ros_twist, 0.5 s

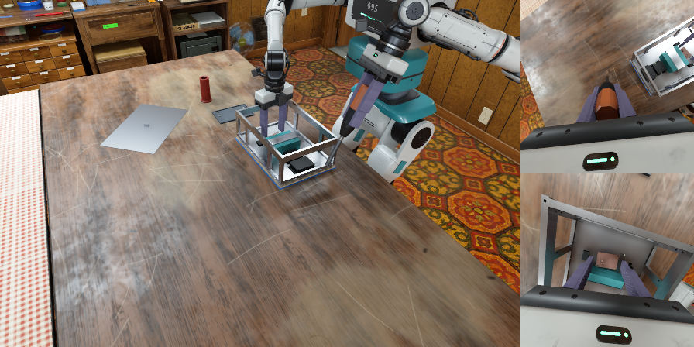R 513 7 812, 1 0 -100, -98 -18 -1, 66. L 498 371 1059, 40 0 -91, -31 -94 -14, 34. Base. Camera 1041 936 1522, -35 -68 -65, -89 46 0

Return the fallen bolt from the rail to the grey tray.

right_twist: {linear: {x: -0.001, y: 0.001, z: -0.029}, angular: {x: -0.01, y: 0.02, z: -0.04}}
right_gripper: {position: 0.057}
left_twist: {linear: {x: 0.000, y: 0.000, z: 0.000}, angular: {x: 0.00, y: 0.00, z: 0.00}}
left_gripper: {position: 0.024}
cmd_vel: {linear: {x: 0.000, y: 0.000}, angular: {z: 0.000}}
